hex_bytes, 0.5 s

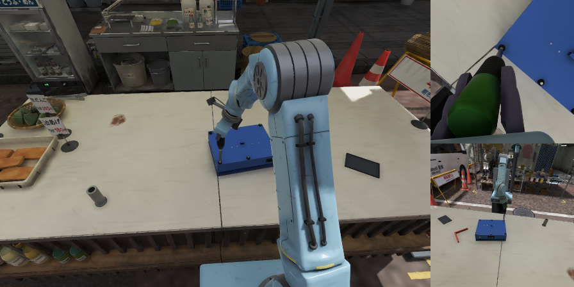R 27 537 584, -30 94 15, 44 0 90, 31. Base. Camera 801, 0 72 70, 100 0 0

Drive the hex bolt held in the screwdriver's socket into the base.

80F813847800800800FF7800800800
